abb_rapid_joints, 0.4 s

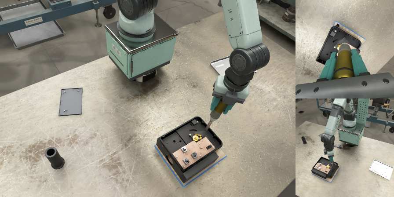R joints -12 34 -12 103 9 44 46, 479 -6 232, 0 -1 -100, 77 63 -1, 33. Camera 662 -489 829, -46 40 -80, 57 82 8
MoveAbsJ [-12.2,33.8,-12.2,103.4,9.3,44.3,46.1], vmax, fine, tool0;
g_MoveTo 33.4;

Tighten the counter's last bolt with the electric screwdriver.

MoveAbsJ [-11.9,34.0,-11.9,104.3,9.7,42.8,45.6], vmax, fine, tool0;
g_MoveTo 23.5;
